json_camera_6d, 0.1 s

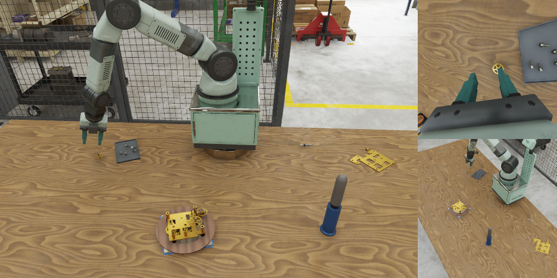R -464 5 1268, -29 72 63, 94 7 35, 46. Camera 806, -3 -82 -57
{"arm": {"position": [-0.464, 0.005, 1.268], "rotation": [-0.202, -0.694, 0.691, 0.935, 0.072, 0.347], "gripper": 0.046}}

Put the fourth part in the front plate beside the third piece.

{"arm": {"position": [-0.464, 0.003, 1.268], "rotation": [-0.346, -0.703, 0.621, 0.877, -0.007, 0.481], "gripper": 0.046}}
